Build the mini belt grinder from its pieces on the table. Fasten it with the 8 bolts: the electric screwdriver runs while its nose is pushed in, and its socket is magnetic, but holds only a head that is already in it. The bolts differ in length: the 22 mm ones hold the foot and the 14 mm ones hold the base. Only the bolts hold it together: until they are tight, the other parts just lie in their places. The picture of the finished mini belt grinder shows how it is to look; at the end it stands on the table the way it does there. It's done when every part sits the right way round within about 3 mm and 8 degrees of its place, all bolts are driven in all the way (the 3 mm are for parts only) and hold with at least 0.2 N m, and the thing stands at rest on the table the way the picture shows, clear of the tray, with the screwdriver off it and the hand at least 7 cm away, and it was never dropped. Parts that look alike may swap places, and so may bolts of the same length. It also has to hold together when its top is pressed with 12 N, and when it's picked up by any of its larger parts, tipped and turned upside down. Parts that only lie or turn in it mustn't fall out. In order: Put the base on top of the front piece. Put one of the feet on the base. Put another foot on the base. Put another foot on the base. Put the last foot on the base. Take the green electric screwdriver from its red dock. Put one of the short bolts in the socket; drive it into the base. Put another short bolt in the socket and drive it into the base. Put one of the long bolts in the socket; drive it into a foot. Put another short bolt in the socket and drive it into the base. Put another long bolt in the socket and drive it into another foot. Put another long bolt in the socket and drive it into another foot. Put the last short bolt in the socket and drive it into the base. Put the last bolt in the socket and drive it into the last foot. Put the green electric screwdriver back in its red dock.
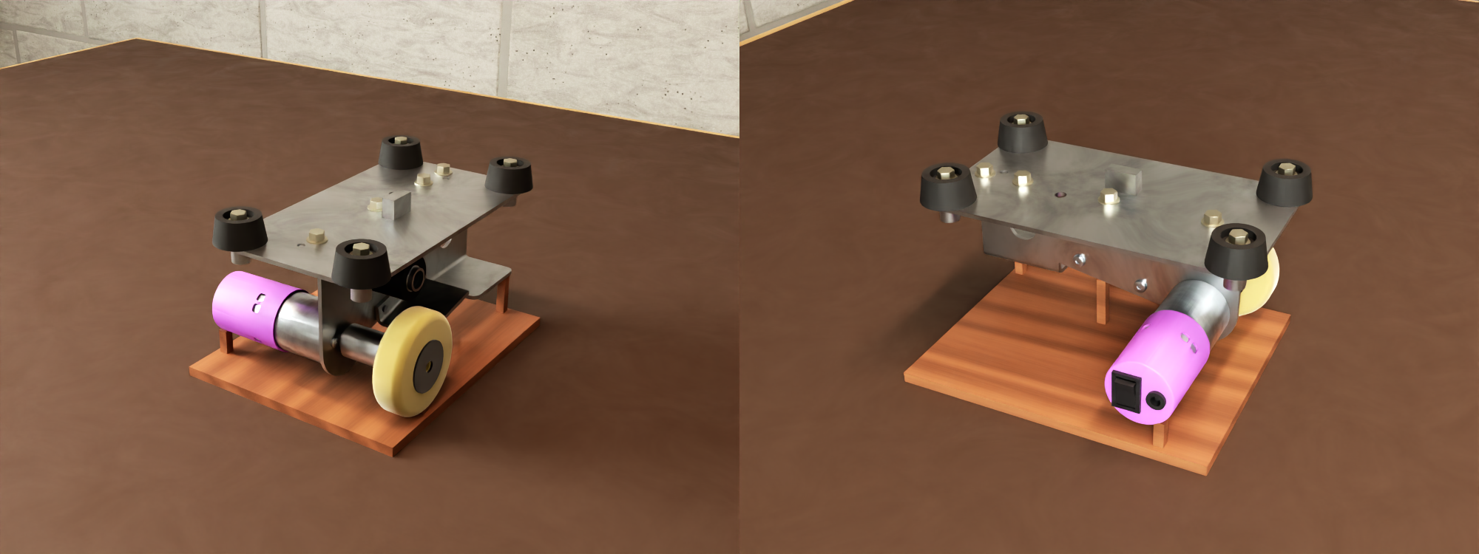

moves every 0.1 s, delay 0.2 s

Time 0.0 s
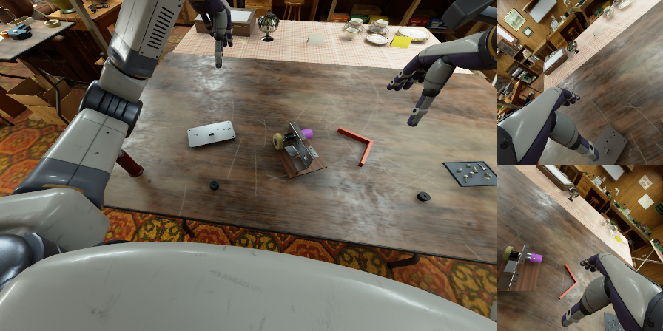C557 R581562331500600500515500599096t515488623i521606624m504606625r487607622l472604602e634559265 L483559379500600500486500401096t515512623i521394624m504394625r487393622l472396602e424567331 E508557

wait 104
R500499500 L500499500
R500495500e500495500 L500495500
R500487500e500487500 L500487500
R500480500e500479500 L500480500e500480500
R500474499e500474499 L500474499e500474500
R500470500e500469499 L500470500e500470500
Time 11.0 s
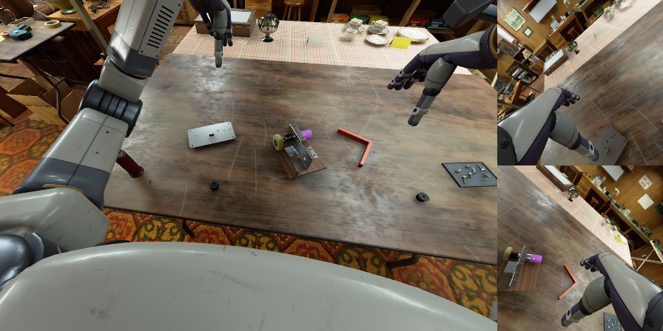C557 R581562331500600500515500599096t515488623i521606624m504606625r487607622l472604602e634559265 L483558379500600500486500401096t515512623i521394624m504394625r487393622l472396602e424567331 E508557

R500467500e500466499 L500467500e499466499
R500466500e500465500 L500466500e500465499
R500466500e500466499 L500466500e500466498
R500469500e500469499 L500469500e500469498
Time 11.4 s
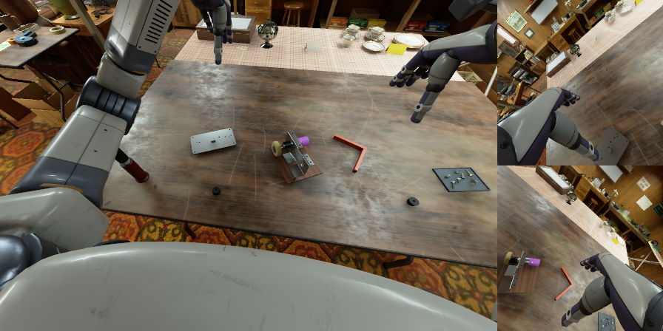C557 R581559331500600500515500599096t515488623i521606624m504606625r487607622l472604602e634556265 L483556379500600500486500401096t515512623i521394624m504394625r487393622l472396602e424565331 E508557

R500473500e500473499 L500473500e500472497
R500479500e500479499 L500479500e500479497
R500486500 L500486500
hold
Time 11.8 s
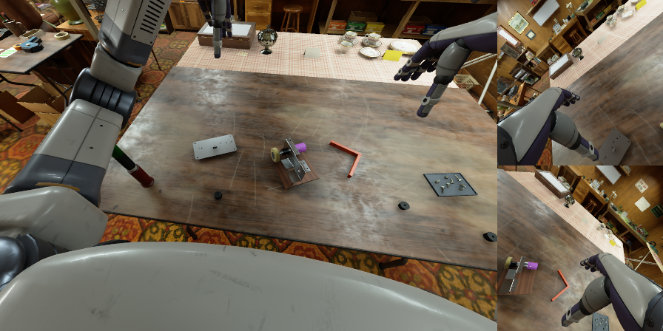C557 R581556331500600500515500599096t515488623i521606624m504606625r487607622l472604602e634553265 L483553379500600500486500401096t515512623i521394624m504394625r487393622l472396602e424562331 E508557

hold
R500499501
hold
hold
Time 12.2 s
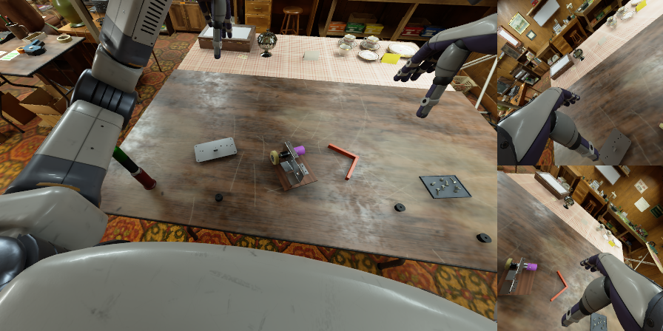C557 R581556331500600500515500599096t515488623i521606624m504606625r487607622l472604602e634554265 L483553379500600500486500401096t515512623i521394624m504394625r487393622l472396602e424562331 E508557

hold
B500499500
B500491500
B500478500
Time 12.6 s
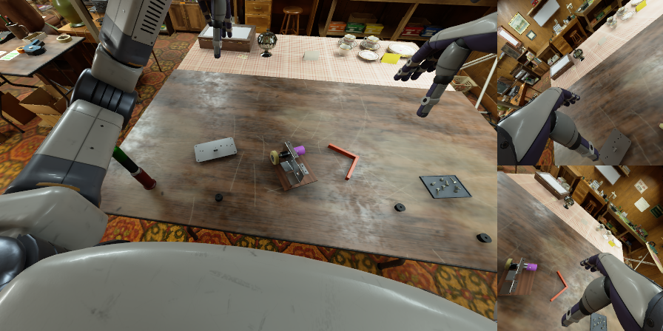C557 R581556331500600500515500599096t515488623i521606624m504606625r487607622l472604602e634554266 L483553379500600500486500401096t515512623i521394624m504394625r487393622l472396602e425562332 E508557

B500464500
B500452500
B500444500
B500441500
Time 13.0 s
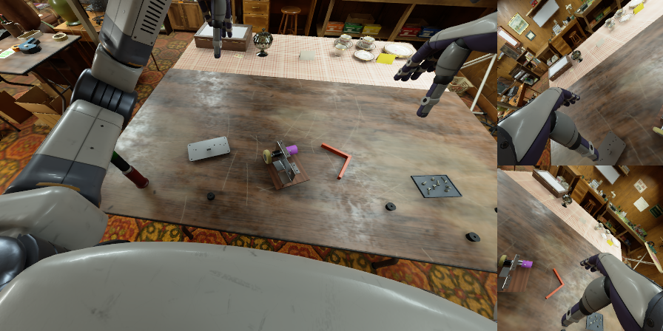C557 R581556331501600500515500599096t515488623i521606624m504606625r487607622l472604602e632554266 L483553379500600500486500401096t515512623i521394624m504394625r487393622l472396602e423562332 E508557

B500443500
B500447500
B500456500
B500468500
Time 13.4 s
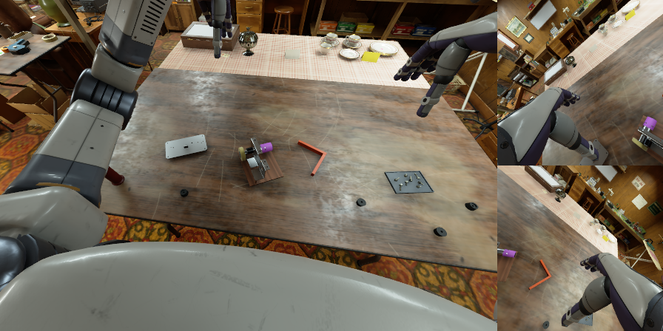C557 R581556331500600500515500599096t515488623i521606624m504606625r487607622l472604602e630554266 L483553379500600500486500401096t515512623i521394624m504394625r487393622l472396602e421562332 E508557

B500481500
hold
hold
hold
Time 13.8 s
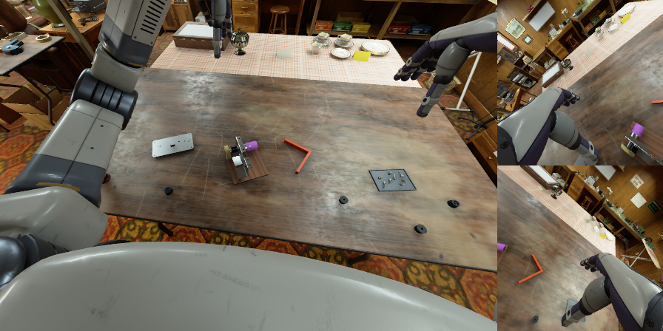C557 R581556332500600500515500599096t515488623i521606624m504606625r487607622l472604602e632554266 L483553379499600500486500401096t515512623i521394624m504394625r487393622l472396602e423562332 E508557

hold
hold
hold
hold
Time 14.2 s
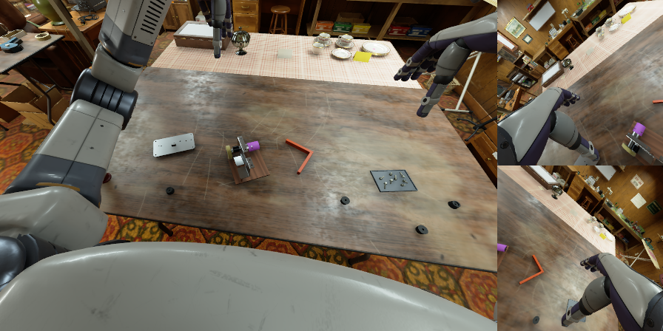C557 R581556331500600500515500599096t515488623i521606624m504606625r487607622l472604602e634554266 L483553379500600500486500401096t515512623i521394624m504394625r487393622l472396602e425562331 E508557

hold
hold
hold
hold
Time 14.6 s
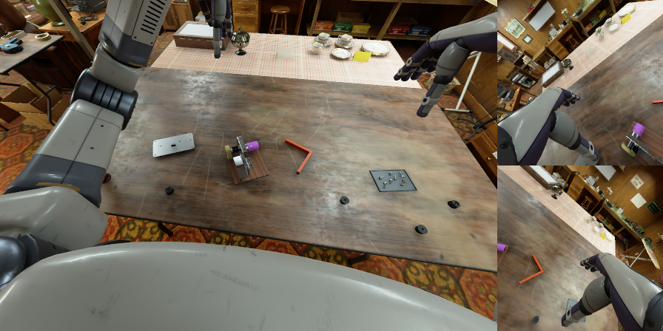C557 R581556331500600500515500599096t515488623i521606624m504606625r487607622l472604602e634554266 L483553379500600500486500401096t515512623i521394624m504394625r487393622l472396602e425562331 E508557

hold
hold
hold
hold
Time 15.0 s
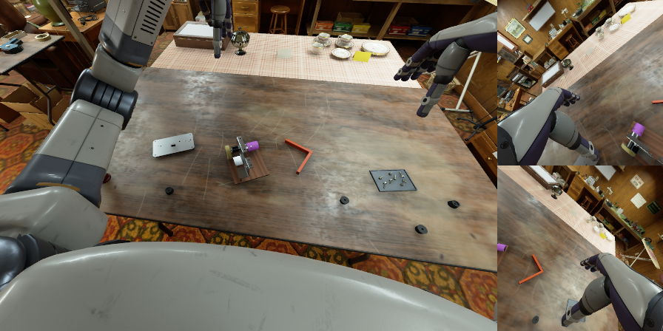C557 R581556331500600500515500599096t515488623i521606624m504606625r487607622l472604602e633554266 L483553379500600500486500401096t515512623i521394624m504394625r487393622l472396602e424562331 E508557

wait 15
Li499500500m500505500r500501500
Li497500500m500529496r500518501l500505503
Li495500500m501554477r501547490l503533506
Li495500500m502554460r502563461l507560489
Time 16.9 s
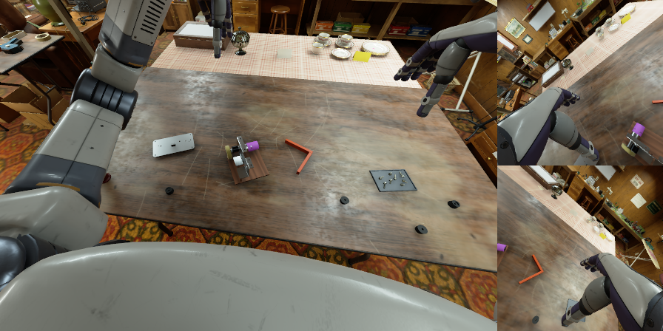C557 R581556331500600500515500599096t515488623i521606624m504606625r487607622l472604602e634554266 L483553379500600500486500401096t515512623i521394624m504395625r487393622l472396602e425562331 E508557

Lm502533455r502546449l507559460
Lm501511470r501520456l502532454
Ll501506468
Lr501500493l500498489
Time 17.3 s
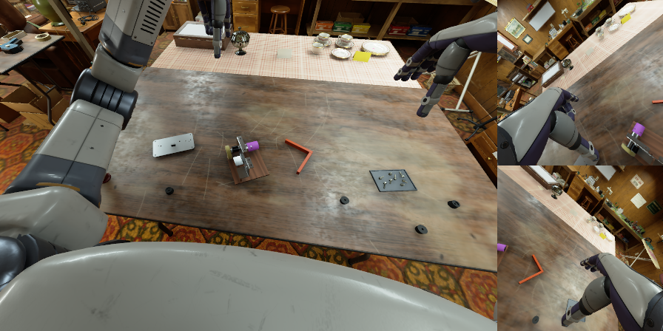C557 R581556331500600500515500599096t515488623i521606624m504606625r487607622l472604602e634554266 L483553379500600500486500401073t515512623i516395624m506454588r489457588l478455593e425562331 E508557

hold
Rm500497500 Lm500500499r500500499l501500498
Ri498500500m500480498r500487501l500497502 Lr500500499
Ri496500500m500453483r500460494l502476507
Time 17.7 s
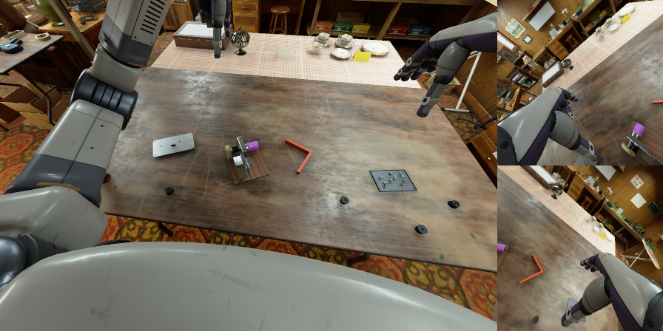C557 R581556331500600500515500599096t515488623i521606624m504606625r487607622l472604602e634554266 L483553379500600500486500401072t515512623i515395624m506456575r490460567l478461561e425562331 E508557

Ri495500500m502444459r502439468l506444494
Rm502459454r503448451l507438465
Ri498500500m502483466r502474452l505460454
Rr501494473l502489463
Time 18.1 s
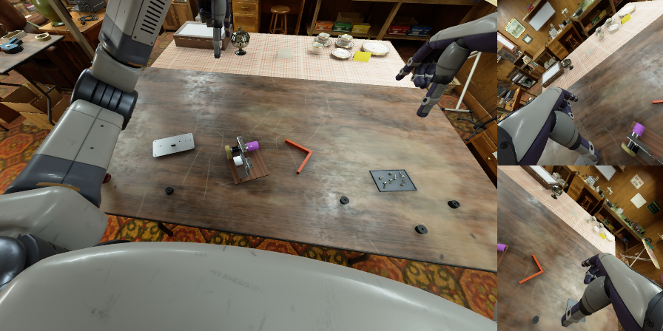C557 R581556331500600500515500599076t515488623i517605624m505552598r488554605l475563606e634554266 L483553379500600500486500401072t515512623i515395624m506456574r490460566l479461560e425562331 E508557

Rl500500487
Rl501500497
Rm500500499r500500499l501500498
Rl501500498
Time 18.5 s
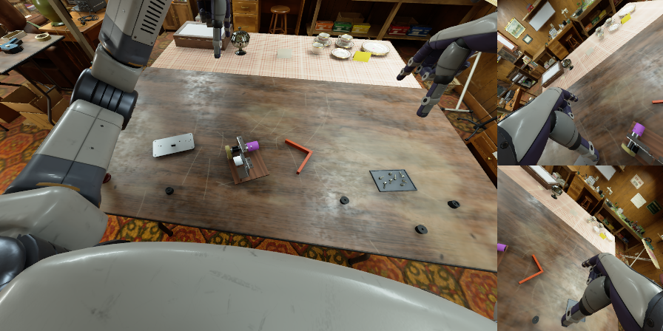C557 R581556331500600500515500599072t515488623i516605624m506543575r490540567l479538561e634554266 L483553379500600500486500401072t515512623i515395624m506456574r490460566l479461560e425562331 E508557

hold
Rl500501499
R500503500500499500500t500508501i499493501 L497500500t500492502i500514502
R501511499500497500500t500512501i499489501 L489500500500498500500t500488501i500517498e487496497
R502521498500494500500t500512501i500488501 L479500501500496500500t500488501i500516496e475491494
R502530496500491500500t500511498i500487493 L468500501500494500500t500490498i500512486e465487490
R502537495500488500500t500511492i500487487 L460499501500493500500t500491494i501512485e459485485
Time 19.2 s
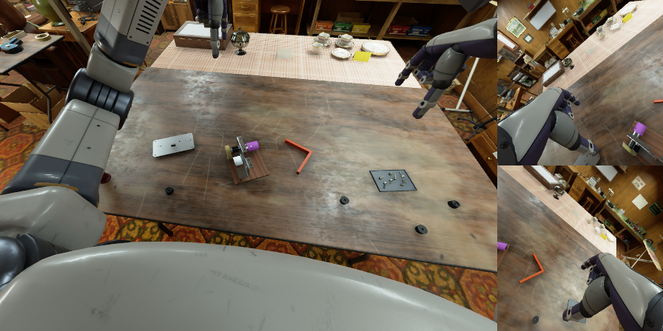C557 R581559331500600500512500599058t515497624i515596625m506543574r490540566l479539560e634554264 L480553379500600500487500401055t515503625i515410624m506456574r490460566l479461560e423562331 E508557

R503542495500487500500t500513484i501487483e510508463 L455499501500492500500t500488486i501511488e455481481
R503545495500486500500t500510484i501490488 L452501500500492500500t500489484i501510495e453480476
R503547495500486500500t501511489i502490495e506509467 L451504500500491500500t501489488i501509499e458488476
R504546497500485501500t501511496i501490499 L454508501500492500500t501488494i501512500
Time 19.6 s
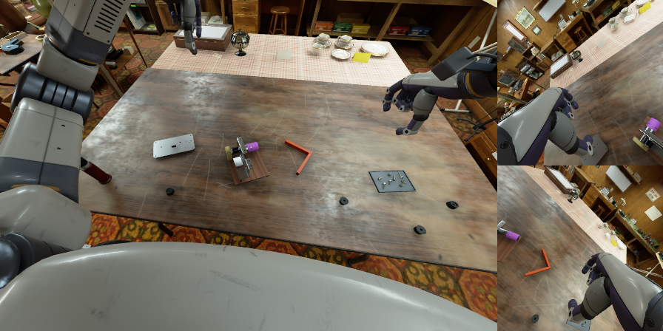C557 R582576330501600500495500600034t516512614i516579610m506543574r490540566l479539560e638559253 L464554380499600500498500400034t516489616i516425608m506456574r490460566l479461560e407556326 E508557

R503546496500485501500t501510499i501488500 L462521501500493500500t501489498i500505500
R502546495500486500500t501510500i500495500 L470534500499494500500t501489499i501505500
R502544496501486500500i501495500 L477540501500496500500
R503543497501487500500t501505500 L481544501500497500500t501495500
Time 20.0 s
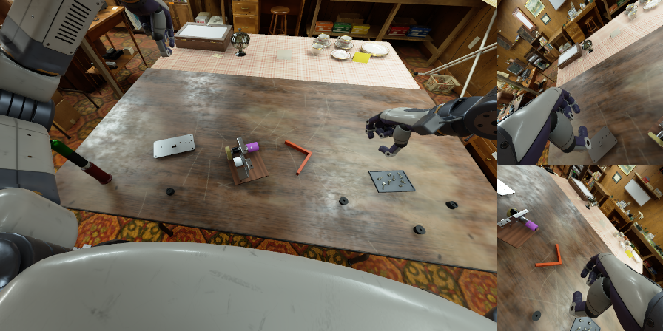C557 R583596328500600500474500597016t517524607i517566608m506543574r490540566l479539560e639562241 L446561380500600500509500400015t517476607i517435608m506456574r490460566l479461560e392556316 E508557

R503539496500488500500t500497499i500498499 L482546501500497500500t500502499i501504498
R502534496500490500500t500501498i501492497m500500498r500501498l500500498 L482545501500496500500t500495497i501510495m500500497r500500497l500500498
R501528496500492500500t501509495i503486493m500500497r500500497l500500497 L482545501500496500500t501489494i503515492
R501523496500493500500t501514494i503484492m500500497r500500497l501500497 L482545502500497500500i502511494m500500497r500500497l501500497
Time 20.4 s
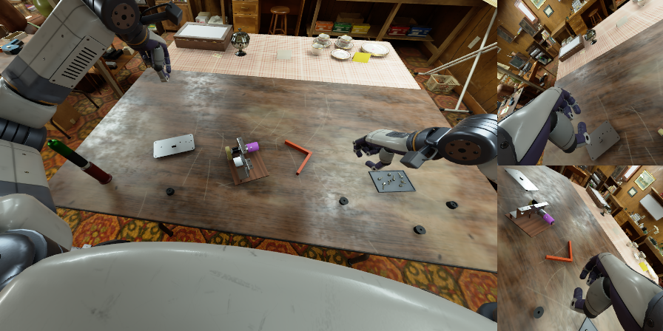C557 R584612326501600500457500590010t517528606i518564607m506543574r490540566l479539560e640563235 L438579380500600500514500401009t517471606i518438607m506456574r490460566l479461560e384564308 E508557

R501518497500494500500t500497502i499505503m500500499r500500499l501500500 L483545501500497500500t500502502i498492504m500500502r500500502l500500501
R501513499500496500500t500495504m500500502r500500502l500500502 L483546500500497500500m500500503r500500502
Rl500500502 L482546501500497500500m500500502
R500502500t500499501r500500502 L481548502500497500500m500500501r500500501
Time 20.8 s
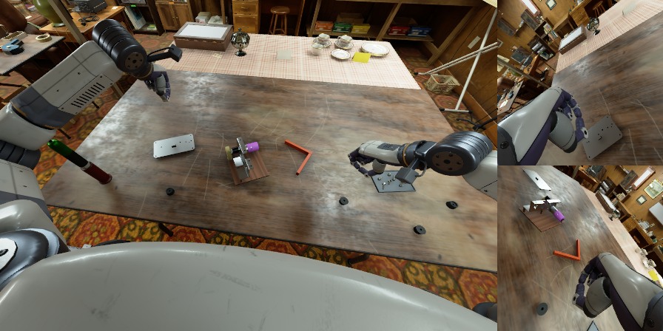C557 R585621325501600500448500586000t518535604i519555605m506543571r490540563l479539558e640564234 L431597381500600500518500402000t518464603i519444605m506456572r490460564l479461558e378570301 E508557

Rm500500502 L481547501501496500500t500501501m500500501
L482546500501496500500
L483544500500497500500
L484542501500497500500
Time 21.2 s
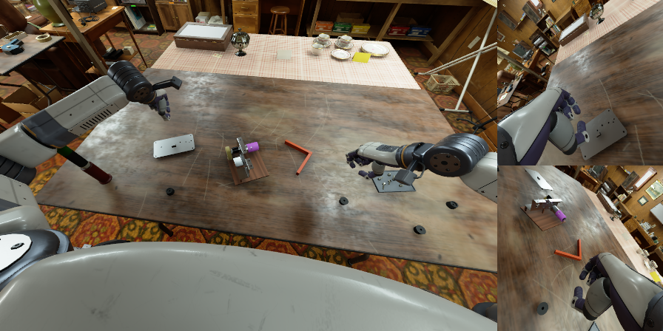C557 R585622325501600500448500585006t518532606i518562608m506543574r490540566l479539559e640564234 L423617381500600500523500403007t518468606i518437608m506456574r490460566l479461559e375574294 E508557

L485538501500497500500
L487534500
L490527500500498500500e498504498
Re501500500 L492522499
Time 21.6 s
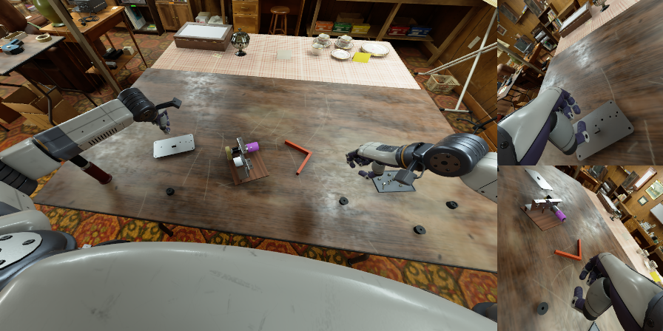C557 R585622325501600500448500585006t518532606i518562608m506543574r490540566l479539559e640564234 L417633382500600499527500404007t518468607i518437608m506456574r490460566l479461559e374578291 E508557

L494516500
L495513499500499500500
L497507500
hold
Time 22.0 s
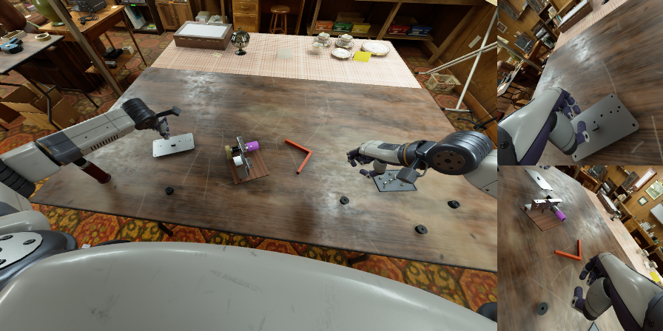C557 R585621325501600500448500585006t518532606i518562608m506543574r490540566l479539559e640563234 L414641381500600499528499404007t518468607i518437608m506456574r490460566l479461559e373578290 E508557

R500500500
L500500500
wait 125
L501504499t500503500i500497500
L502510498501500500500
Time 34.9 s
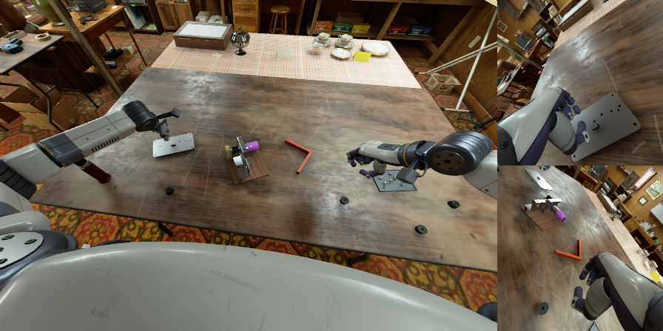C557 R585621325501600500448500585006t518532606i518562608m506543574r490540566l479539559e640563234 L413642381500600499529499404007t518468607i518437608m506456574r490460566l479461559e373579290 E508557

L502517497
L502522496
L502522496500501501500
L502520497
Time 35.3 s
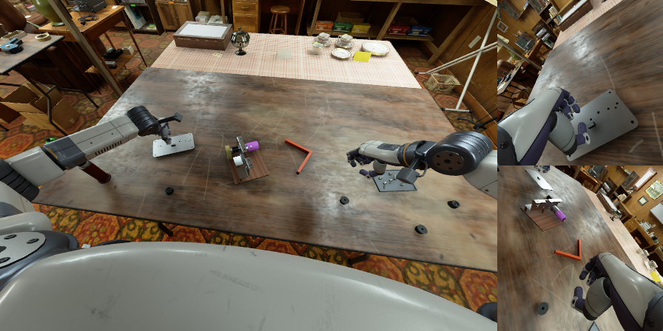C557 R585621325501600500448500585006t518532606i518562608m506543574r490540566l479539559e640563234 L414646381500600500529500404011t518471607i518434608m506456574r490460566l479461559e374580289 E508557

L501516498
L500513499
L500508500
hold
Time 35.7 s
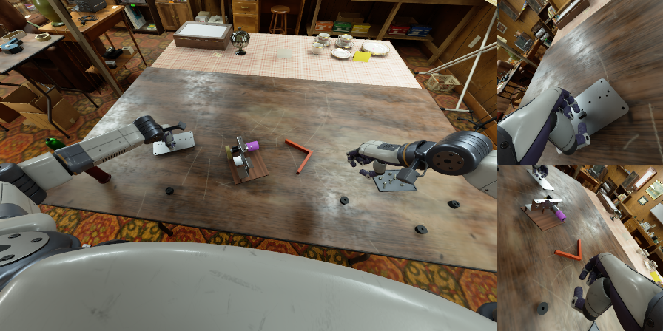C557 R585621325501600500448500585006t518532606i518562608m506543574r490540566l479539559e640563234 L414654379499600500528501404011t518471607i518434608m506456574r490460566l479461559e375584289 E508557

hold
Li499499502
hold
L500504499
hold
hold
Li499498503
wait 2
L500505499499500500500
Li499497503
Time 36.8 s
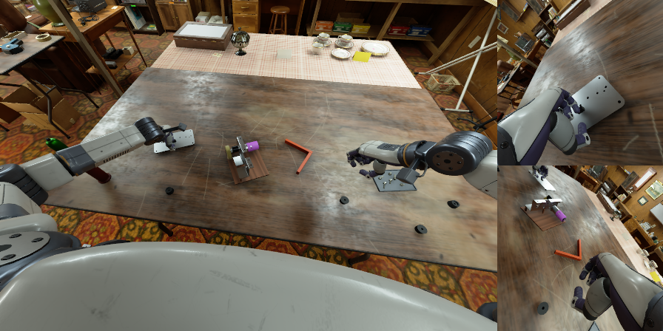C557 R585621325501600500448500585006t518532606i518562608m506543574r490540566l479539559e640563235 L414654380499600501528502404011t518471607i518435607m506456574r490460566l479461559e375584290 E508557

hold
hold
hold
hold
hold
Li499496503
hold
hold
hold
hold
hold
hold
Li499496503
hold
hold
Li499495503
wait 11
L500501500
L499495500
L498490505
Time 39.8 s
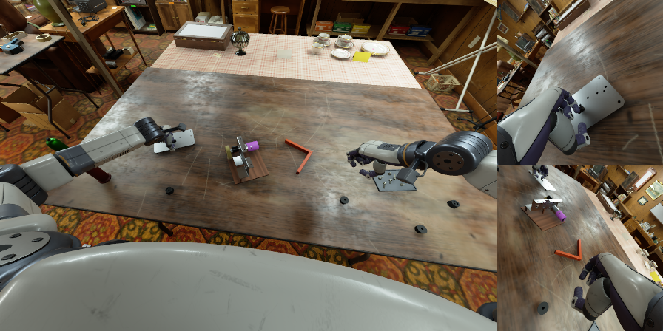C557 R585621325501600500448500585006t518532606i518562608m506543574r490540566l479539559e640563235 L414654380499600502528502404011t518471607i517434608m506456574r490460566l479461559e375584289 E508557

L498489513500499500500
L499495515500498500500i501503498
L499505513i501504497
L498511509500499500500
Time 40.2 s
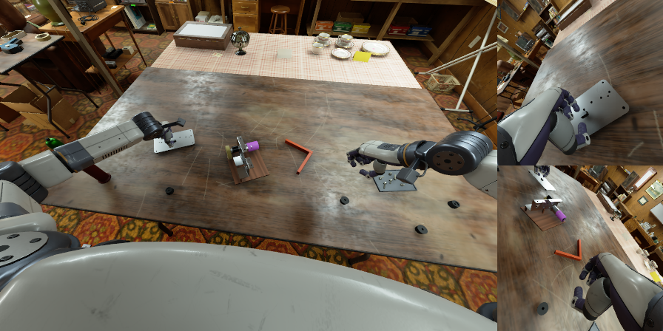C557 R585621325501600500448500585006t518532606i518562608m506543574r490540566l479539559e640563234 L414651383499600501529501404013t518471607i517430611m506456574r490460566l479461559e376584290 E508557

L499512504i500502499
L499509500
hold
L501501500
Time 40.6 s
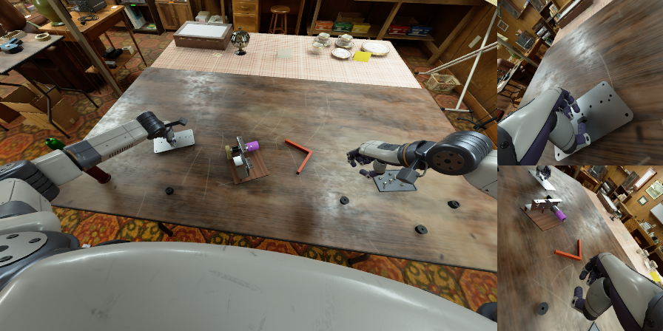C557 R585621325501600500448500585006t518532606i518562608m506543574r490540566l479539559e640563234 L413655385499600501530501405011t518471607i517434608m506456574r490460566l479461559e378586292 E508557

hold
hold
hold
hold
hold
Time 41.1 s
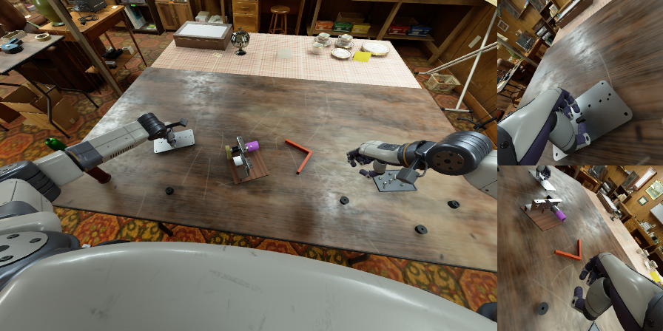C557 R585621325501600500448500585006t518532606i518562608m506543574r490540566l479539559e640563234 L414655385499600501530501405011t518471607i517434608m506456574r490460566l479461559e378587292 E508557

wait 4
L500501500
L500502500
L500503500
L499503500
L499503500
L500503500
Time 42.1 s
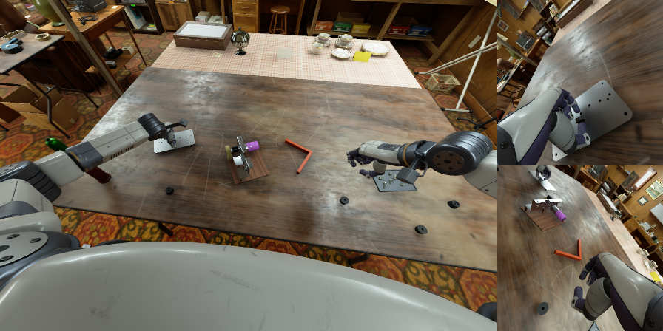C557 R585621325501600500448500585006t518532606i518562608m506543574r490540566l479539559e640563234 L414656385499600501530501405011t518471607i517434608m506456574r490460566l479461559e379587292 E508557

hold
L500502500
L500503500
hold
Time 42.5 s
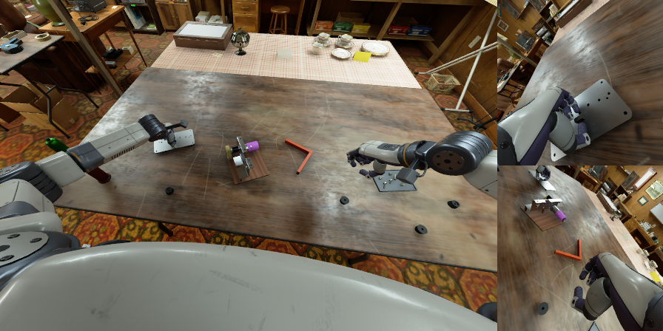C557 R585621325501600500448500585006t518532606i518562608m506543574r490540566l479539559e640563234 L414657385499600501530501405011t518471607i517434608m506456574r490460566l479461559e379587293 E508557

L500500500
hold
hold
hold
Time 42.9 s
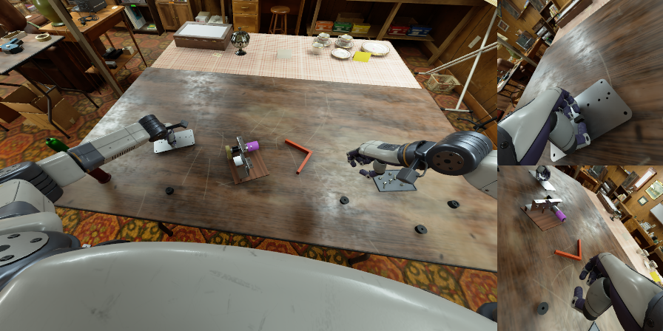C557 R585621325501600500448500585006t518532606i518562608m506543574r490540566l479539559e640563234 L414657386499600501530501405011t517471606i517434608m506456574r490460566l479461559e379587293 E508557

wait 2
Lt500499500i500502500
L499502499t500498499i500503499m500500499
L499503499499500499500t500493497i501507497m500500497r500500498l500500498
Lt501486494i502513494r500500497
L500502500t503480490i504518490m500500497l501500497
Lt502485493i503514493m500500497r500500497l501499497
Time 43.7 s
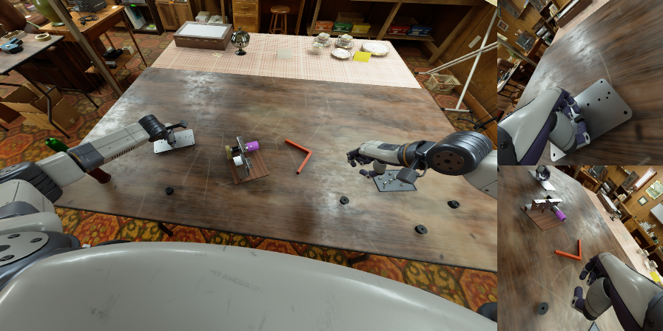C557 R585621325501600500448500585006t518532606i518562608m506543574r490540566l479539559e640563234 L413658385500600500530501405007t518469605i518437606m506456573r490460565l479461559e379587292 E508557

L500500501i502512495m500500497r500500497
L500500501t502484492i503514493m500500497l501499498
Lt502484490i503514491m500500497r500500497l500500498
Lt502481488i502517489m500500497l500500498
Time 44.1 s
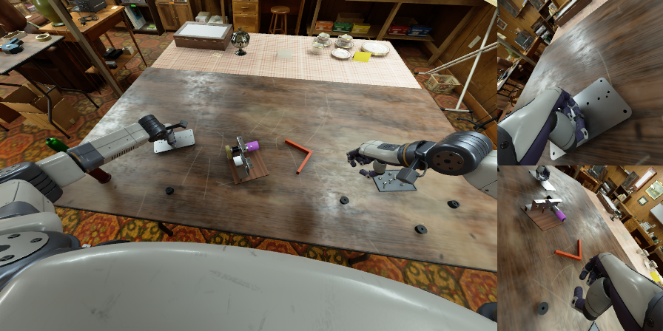C557 R585621325501600500448500585006t518532606i518562608m506543574r490540566l479539559e640563235 L413658385500600500530500405000t518463604i519443605m506456569r490460561l479460555e379587293 E508557

Li504518489m500500497r500499497l500500498
Lm500500497l500499498
Lm500499498
Li504518488m500499498r499499499
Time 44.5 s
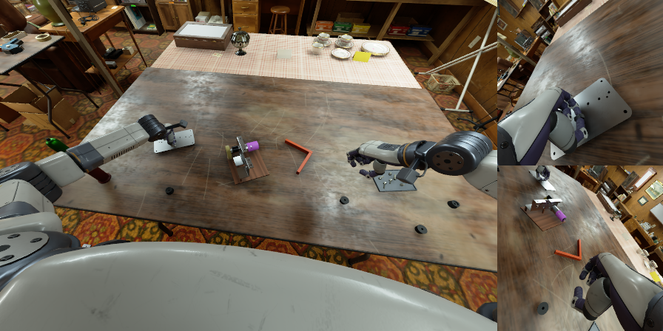C557 R585621325501600500448500585006t518532606i518562608m506543574r490540566l479539559e640563235 L413657385500600500530500405000t518463605i519443606m506456566r491460559l479460553e379587293 E508557

Lm500499499r499499499l500499499
hold
Lr500499499
Lr500498499
L500500501
L500497501
L500490501
L500483500t503480486i504518487
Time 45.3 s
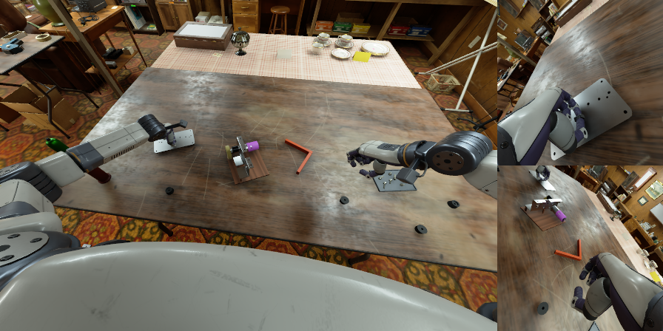C557 R585621325501600500448500585006t518532606i518562608m506543574r490540566l479539559e640563235 L413657385500600500530500405000t518463606i519444607m506455563r490457556l478458551e379587293 E508557

L503475499
L506471498i504518486
L510466498t504481487
L513463497i504518485
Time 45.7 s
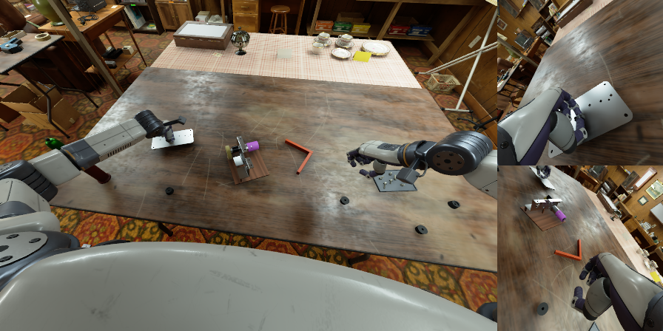C557 R585621325501600500448500585006t518532606i518562608m506543574r490540566l479539559e640563234 L414652385500600500530500405000t517462606i519444608m506455563r490457556l478458551e378585292 E508557

L517461496500502500500
L519463493500504500500
L522470492500508500500
L524479492500512500500
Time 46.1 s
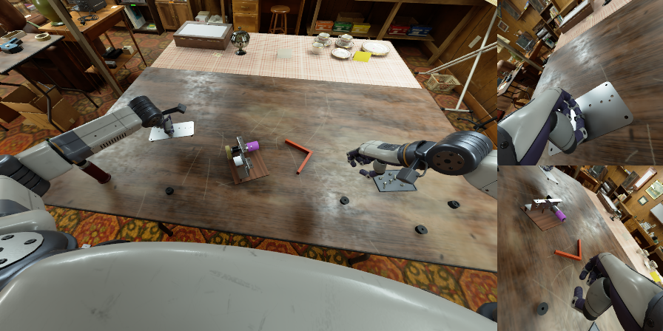C557 R585621325501600500448500585006t518532606i518562608m506543574r490540566l479539559e640563234 L419638384500600500529500404000t517462606i519444608m506455563r490457556l478458551e376581293 E508557

L525486493500515500500
L525491492500517500500e499494502
L525492492500517500500
L524492492500517500500
